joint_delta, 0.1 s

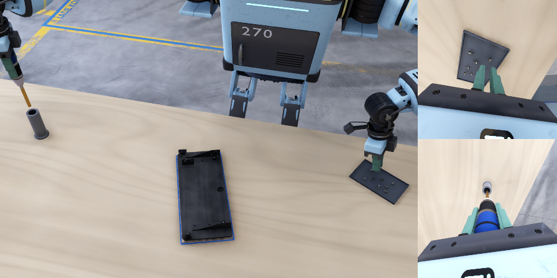R joints 120 82 -88 62 -94 99 -135, 401 -711 269, 0 0 -100, -91 -41 0, 35. L joints 106 72 -123 133 49 -75 140, 318 372 40, 10 24 -97, -93 38 0, 12. Torso joints 444. Base. Camera 1185 43 959, -67 -15 -72, -23 97 1

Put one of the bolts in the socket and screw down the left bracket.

R501500501501499502501490 L485493497487487512506508 B500500500
